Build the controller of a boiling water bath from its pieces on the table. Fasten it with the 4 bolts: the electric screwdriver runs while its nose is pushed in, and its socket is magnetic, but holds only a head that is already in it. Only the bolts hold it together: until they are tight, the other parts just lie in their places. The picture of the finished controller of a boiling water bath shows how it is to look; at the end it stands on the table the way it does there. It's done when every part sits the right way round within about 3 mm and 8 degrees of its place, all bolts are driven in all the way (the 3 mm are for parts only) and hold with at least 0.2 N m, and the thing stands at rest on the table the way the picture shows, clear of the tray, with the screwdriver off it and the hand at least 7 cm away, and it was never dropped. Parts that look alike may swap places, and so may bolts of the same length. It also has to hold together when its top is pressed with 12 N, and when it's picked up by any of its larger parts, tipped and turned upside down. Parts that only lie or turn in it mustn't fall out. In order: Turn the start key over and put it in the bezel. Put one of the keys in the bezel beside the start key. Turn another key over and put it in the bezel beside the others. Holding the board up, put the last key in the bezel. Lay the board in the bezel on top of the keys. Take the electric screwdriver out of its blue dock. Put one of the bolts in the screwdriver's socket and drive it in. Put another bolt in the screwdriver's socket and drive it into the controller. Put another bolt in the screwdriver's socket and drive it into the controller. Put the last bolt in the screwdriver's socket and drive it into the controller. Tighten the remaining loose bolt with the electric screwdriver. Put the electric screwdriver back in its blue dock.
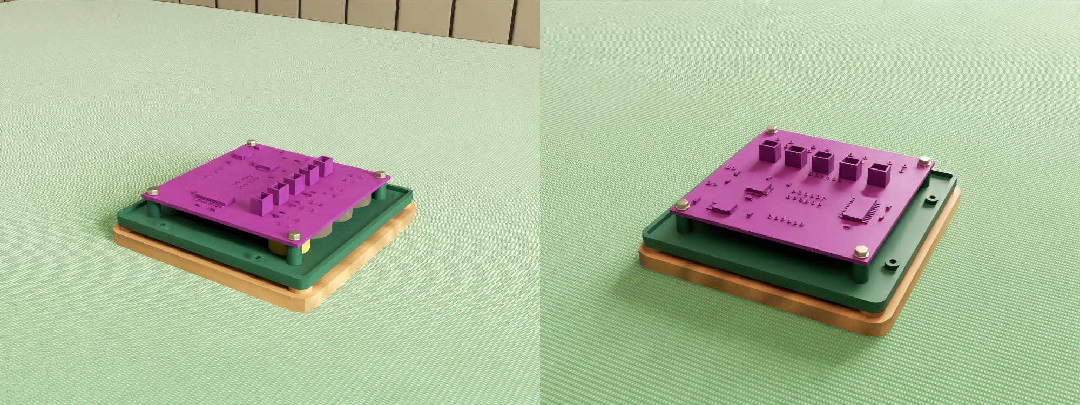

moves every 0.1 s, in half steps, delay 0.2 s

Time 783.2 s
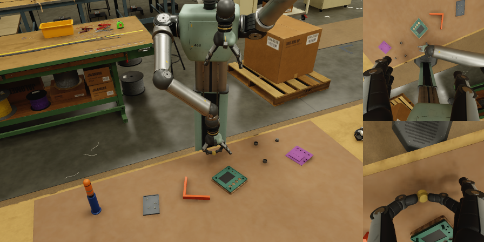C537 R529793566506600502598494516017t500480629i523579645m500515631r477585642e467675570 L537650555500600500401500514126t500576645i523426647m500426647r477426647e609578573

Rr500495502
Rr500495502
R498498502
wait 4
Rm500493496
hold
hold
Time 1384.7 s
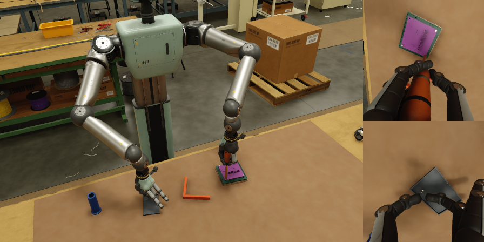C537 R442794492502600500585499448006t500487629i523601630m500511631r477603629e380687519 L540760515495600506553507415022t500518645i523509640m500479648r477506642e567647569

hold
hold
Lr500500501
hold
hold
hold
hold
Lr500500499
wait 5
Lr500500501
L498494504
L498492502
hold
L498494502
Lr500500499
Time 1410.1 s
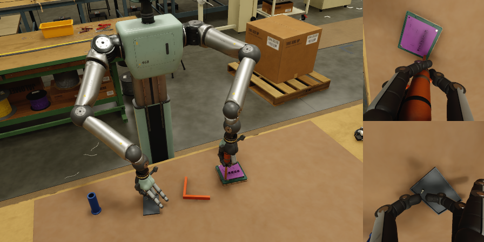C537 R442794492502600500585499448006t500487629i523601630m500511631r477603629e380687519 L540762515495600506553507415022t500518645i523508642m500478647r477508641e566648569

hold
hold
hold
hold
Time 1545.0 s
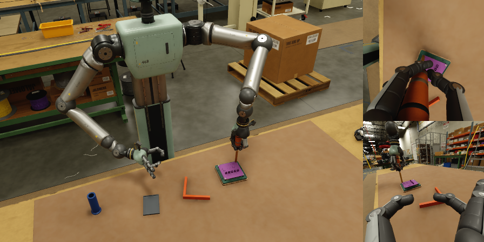C537 R461763524597504474474501403036t500472629i523603629m500526631r477603629e340706571 L558764545495600505553507415021t500515644i523509641m500476649r477505643e586648596

hold
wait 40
L496500504498500498500
L495500507495500494500
L491500509495500490500
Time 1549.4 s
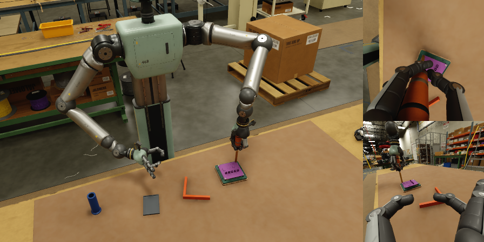C537 R461763524597504474474501403036t500472629i523603629m500526631r477603629e340706571 L558764545495600505553507415021t500515644i523509641m500476649r477505643e586648596

L487500511493500489500
L485500514491500487500
L483502514488500485500
L483502514488500485500
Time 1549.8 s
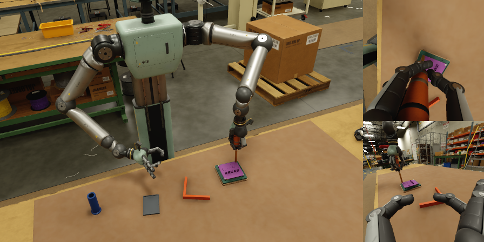C537 R461763524597504474474501403036t500472629i523603629m500526631r477603629e340706571 L557764546500600501553500415021t500515644i523509641m500476649r477505643e587648597

L483502514490500485500
L482504516490500485500
L480504516488500485500
L482504516488500485500
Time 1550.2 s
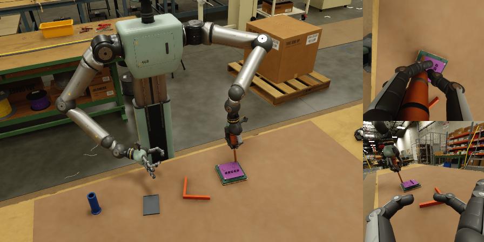C537 R461763524597504474474501403036t500472629i523603629m500526631r477603629e340706571 L554764548511599493552488416021t500515644i523509641m500476649r477505643e587648597

L483504514491500487500
L487502511493502489500
L489500509493502493500
L494496505498500496500e498514502
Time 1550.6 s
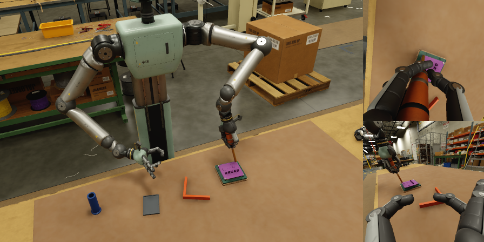C537 R461763524597504474474501403036t500472629i523603629m500526631r477603629e340706571 L550764551521597485551476417021t500515644i523509641m500476649r477505643e585650594

L498492502
L500486502r500498501
L498484502
L498488500
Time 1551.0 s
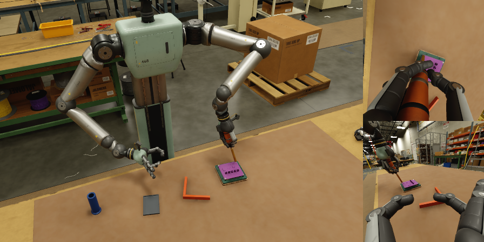C537 R461763524597504474474501403036t500472629i523603629m500526631r477603629e341705571 L549764552525595483549472418021t500515644i523509641m500476649r477504643e585653594

hold
L500496502
hold
hold
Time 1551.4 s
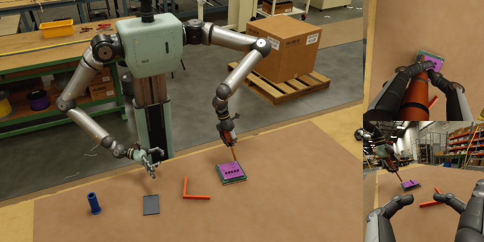C537 R461763524597504474474501403036t500472629i523603629m500526631r477603629e341705571 L549762552525595483549472418021t500515644i523509641m500476649r477504643e585652594

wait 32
L498496502
L496486498
L491474495502500504500
L480476482507500513500
L471484469514500521500
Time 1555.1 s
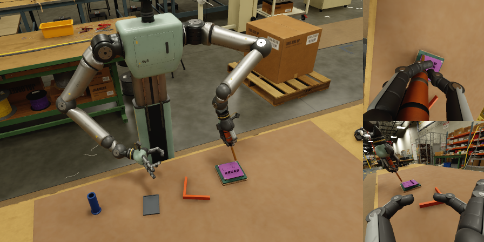C537 R461763524597504474474501403036t500472629i523603629m500526631r477603629e341705571 L549761551525595483549472418021t500515644i523509641m500476649r477504643e585651594

L460490462519502526500
L455492459519502528500
L460494462517502526500
L467498469514502523500
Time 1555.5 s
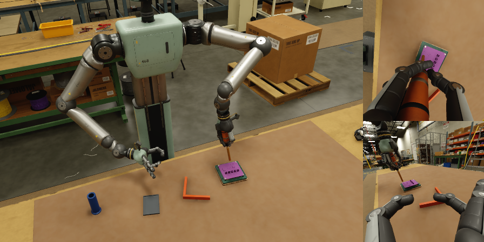C537 R461763524597504474474501403036t500472629i523603629m500526631r477603629e341705571 L543758546511599492552487415021t500515644i523509641m500476649r477504643e584649591

L478508484509500513500
L489516495503500506500
L496512500
hold
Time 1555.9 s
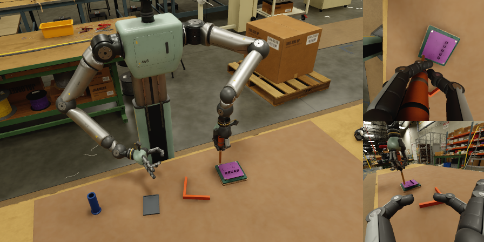C537 R461763524597504474474501403036t500472629i523603629m500526631r477603629e341705571 L536759539496600503552505415021t500515644i523509641m500476649r477504643e580650585

hold
hold
hold
hold
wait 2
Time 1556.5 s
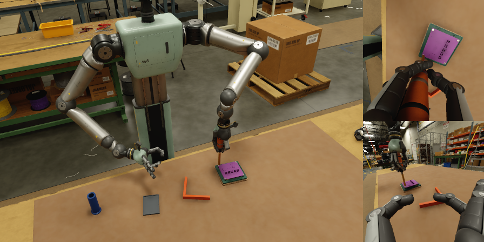C537 R461763524597504474474501403036t500472629i523603629m500526631r477603629e341705571 L535761539495600503551505414021t500515644i523509641m500476649r477504643e580652585

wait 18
L498500502
L499504506
L497506506
L498502504
hold
hold
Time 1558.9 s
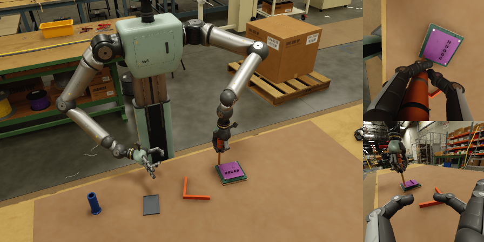C537 R461763524597504474474501403036t500472629i523603629m500526631r477603629e341705571 L535762539495600503551505414021t500515644i523509641m500476649r477504643e580652585

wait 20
L498498502
hold
L500498504
L500498504
L500500502
hold
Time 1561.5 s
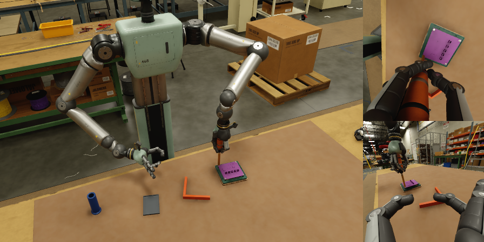C537 R461763524597504474474501403036t500472629i523603629m500526631r477603629e341705571 L535762539495600503551505414021t500515644i523509641m500476649r477504643e580652585

hold
L500498504
L498500504
hold
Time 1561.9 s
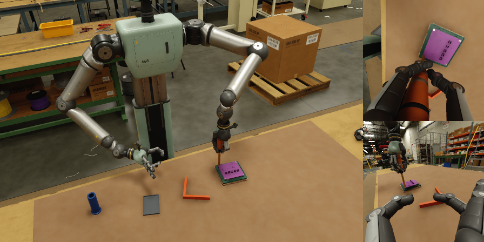C537 R461763524597504474474501403036t500472629i523603629m500526631r477603629e341705571 L535763539495600503551505414021t500515644i523509641m500476649r477504643e580653585

L496498502
hold
L498498500
L500498500
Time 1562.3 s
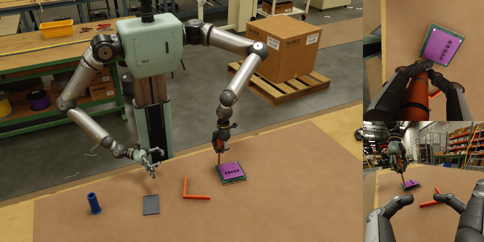C537 R461763524597504474474501403036t500472629i523603629m500526631r477603629e341705571 L534763540495600503551505414021t500515645i523509641m500476649r477504643e580653585

L502498500
L502498502
L500498504
hold
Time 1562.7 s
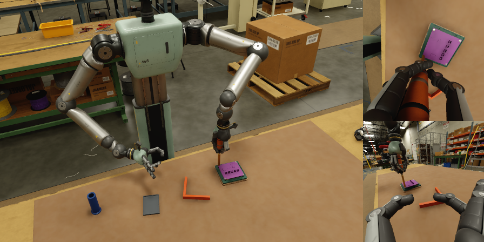C537 R461763524597504474474501403036t500472629i523603629m500526631r477603629e341705571 L535763539495600503551505414021t500515644i523509641m500476649r477504643e580653585

hold
hold
hold
hold
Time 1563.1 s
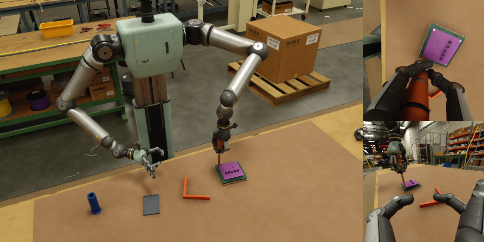C537 R461763524597504474474501403036t500472629i523603629m500526631r477603629e341705571 L535763540495600503551505414021t500515645i523509641m500476649r477504643e580653585

hold
L498498502e505568528
hold
hold
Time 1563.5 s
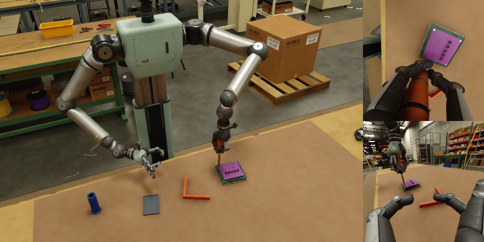C537 R461763524597504474474501403036t500472629i523603629m500526631r477603629e341705571 L535763539495600503551505414021t500515644i523509641m500476649r477504643e580653585

Lm500530487
hold
hold
L500498502
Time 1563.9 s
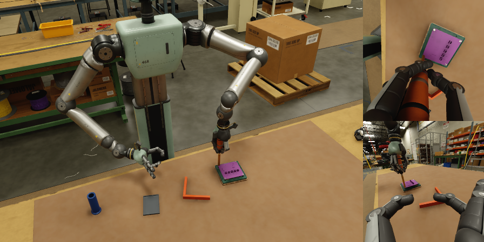C537 R461763524597504474474501403036t500472629i523603629m500526631r477603629e340706571 L535763540495600503551505414021t500515645i523509641m500476649r477504643e581661589

hold
L500498502
hold
hold
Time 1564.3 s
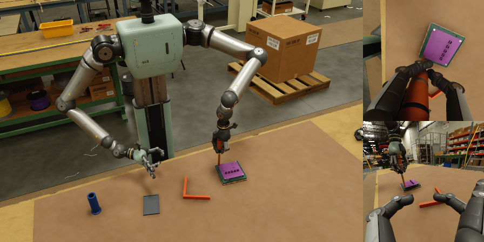C537 R461763524597504474474501403036t500472629i523603629m500526631r477603629e340706571 L535763540495600503551505414021t500515645i523509641m500476649r477504643e581661589

hold
hold
hold
hold
hold
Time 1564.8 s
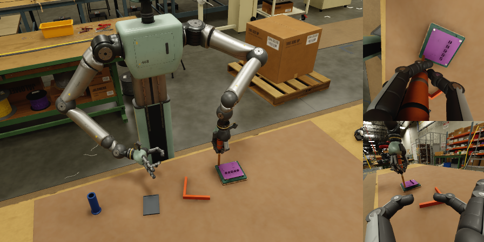C537 R461763524597504474474501403036t500472629i523603629m500526631r477603629e340706571 L535763540495600503551505414021t500515645i523509641m500476649r477504643e581661589

hold
hold
hold
hold
hold
hold
hold
hold
hold
hold
hold
hold
hold
hold
hold
hold
hold
hold
hold
Lr500499501
hold
hold
Lr500499500
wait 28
L500502502
L498508502
L498514502
L500518504r500498501
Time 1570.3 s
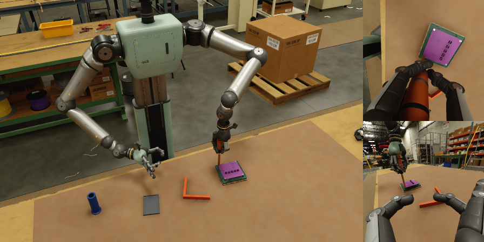C537 R461763524597504474474501403036t500472629i523603629m500526631r477603629e340706571 L535763540495600503551505414021t500515645i523509641m500476649r477505643e581662589

L500516504
L500516504
Lt500480489m500525492r500503498
L500516504
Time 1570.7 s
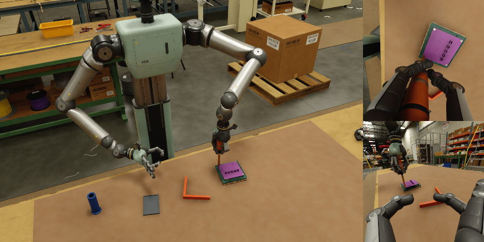C537 R461763524597503474474501403036t500472629i523603629m500526631r477603629e340706571 L534764540495600503551505414021t500515644i523509641m500476649r477505643e580662589

L500516504
hold
hold
L501516506
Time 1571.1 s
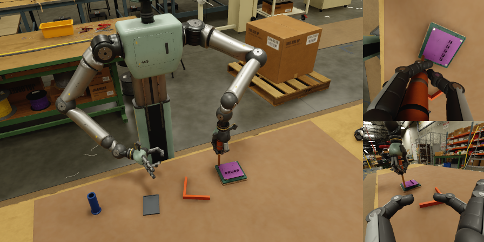C537 R461763524597504474474501403036t500472629i523603629m500526631r477603629e340706570 L535765539495600503551505414021t500514644i523509641m500476649r477505642e580662588

hold
L503514506
hold
hold
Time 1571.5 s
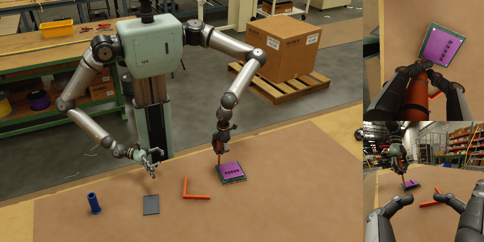C537 R461763524597504474474501403036t500472629i523603629m500526631r477603629e340706570 L535765539495600503551505414021t500514644i523509641m500476649r477505642e580662588

L501514506
hold
hold
L499514506
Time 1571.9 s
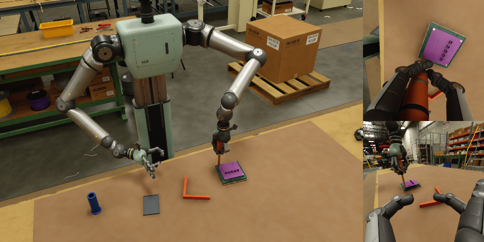C537 R461763524597504474474501403036t500472629i523603629m500526631r477603629e340706570 L535765539495600503552505414020t500514644i523509641m500476649r477506642e580663589

hold
hold
hold
hold
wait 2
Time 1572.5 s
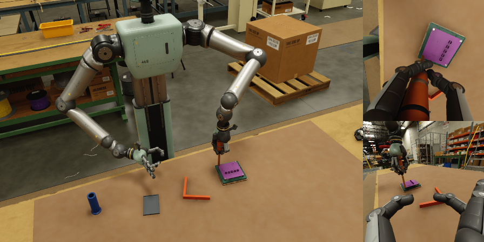C537 R461763524597504474474501403036t500472629i523603629m500526631r477603629e340706570 L535765539495600503551505414020t500514644i523509641m500476649r477506642e580663588

hold
hold
L499512506
L499506506
L499500506
L499496506
L499496506
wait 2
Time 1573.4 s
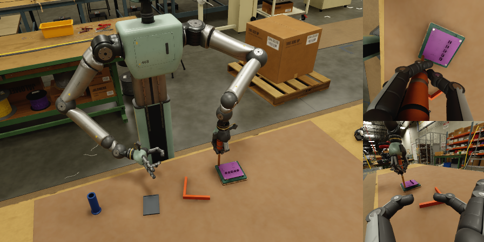C537 R461763524597504474474501403036t500472629i523603629m500526631r477603629e340706570 L535764539495600502551504414021t500514644i523509641m500476649r477506642e580662589

hold
hold
hold
hold
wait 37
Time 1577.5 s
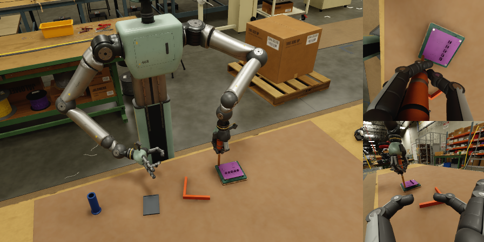C537 R461763524597504474474501403036t500472629i523603629m500526631r477603629e340706571 L535764539495600502551504414021t500514644i523509641m500476649r477506642e581662589

hold
hold
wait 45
L497502506498500500500
L495500511494500499500
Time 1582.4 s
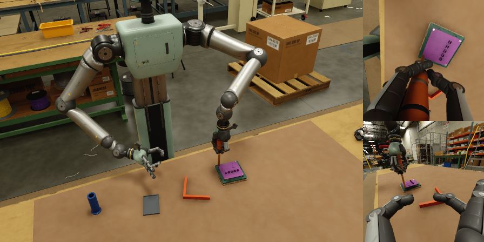C537 R461763524597504474474501403036t500472629i523603629m500526631r477603629e340706571 L535764539495600502551504414021t500514644i523509641m500476649r477506642e581662589

L494500517492500497500
L494502519489500495500
L492502521485500494500
L490502523485500494500
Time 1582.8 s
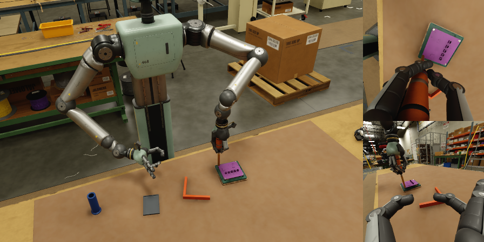C537 R461763524597504474474501403036t500472629i523603629m500526631r477603629e340706571 L534764541498600497552498414021t500514644i523509641m500476649r477506642e582662591

L492504523485500494500
L492504523483500494500
L490504523483500494500
L490504523483500494500
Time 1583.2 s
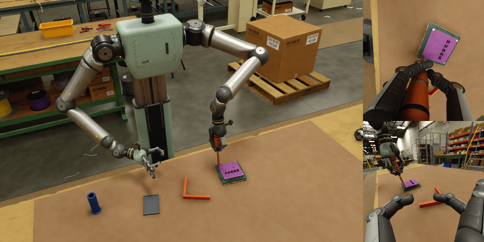C537 R461763524597504474474501403036t500472629i523603629m500526631r477603629e340706571 L532764544503599485551485415021t500514644i523509641m500476649r477506642e584663596

L490504523485502494500
L492504521487502493500
L492502519489500495500
L494498515492500497500
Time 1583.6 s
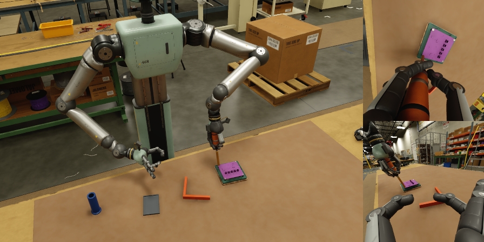C537 R461763524597504474474501403036t500472629i523603629m500526631r477603629e340706571 L531765548508596473550472418021t500514644i523509641m500476649r477506642e586665601

L497494508
L498490504
L498484502
L500484502
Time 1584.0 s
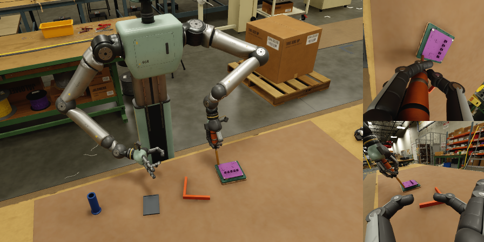C537 R461763524597504474474501403036t500472629i523603629m500526631r477603629e340706571 L530764550510594468549467419021t500514643i523509641m500475650r477505642e586667603

hold
hold
hold
hold
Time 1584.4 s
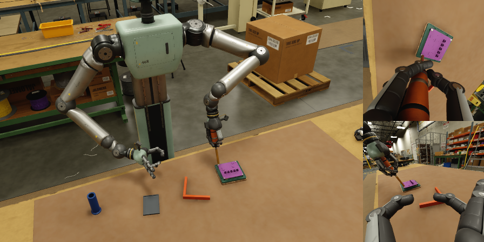C537 R461763524597504474474501403036t500472629i523603629m500526631r477603629e340706571 L530762550510594468549467419021t500514643i523509641m500475650r477505642e586666603

hold
hold
hold
hold
hold
hold
hold
hold
hold
hold
hold
hold
hold
hold
hold
hold
hold
hold
hold
hold
hold
hold
Lt500481491
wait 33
Lt500482491
hold
hold
hold
hold
hold
hold
hold
hold
hold
hold
hold
hold
hold
hold
hold
hold
hold
hold
hold
hold
hold
hold
Lm500527490
hold
hold
hold
hold
hold
hold
hold
hold
R490494499 L498488502
R475490495 L498470502502498500500e500480486
R457482491 L498446500504494502500
R438474485 L498424498506488503500e499454470
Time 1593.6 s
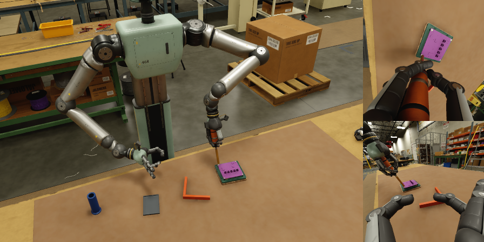C537 R460763524597504474474501403036t500472629i523603629m500526631r477603629e340705570 L530762550510594468549467419021t500514644i523509641m500475650r477505642e586665603

R424468482 L480418502511482507500e488434443
R413466479 L453426509515478508500e468416409
R411464477e459440494 L427452514517476508500e444418389
R411464475 L411480516515476506500e423430384
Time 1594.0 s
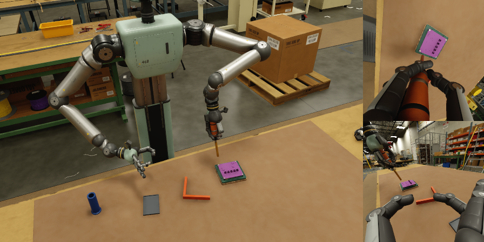C537 R450759521597504474474501403036t500472629i523603629m500526631r477603629e332697570 L530750550510595472555471422021t500514644i523509641m500475650r477505642e586655596

R413466479 L412492503515476508500e419438398
R424474486 L434492485517474512500e443462438
R442472488 L471478455514472515500
R463482496 L517470434511474513500
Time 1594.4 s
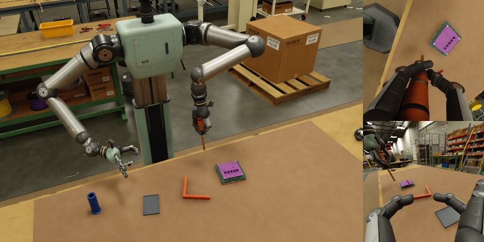C537 R428751516597504474474501403036t500472629i523603629m500526631r477603629e324683569 L511742552507599485571485431021t500514644i523509641m500475650r477505642e571640573

R482488500 L546464427509478513500
R494494501 L549468430509482511500
L538474446507486509500
L522480461503492506500
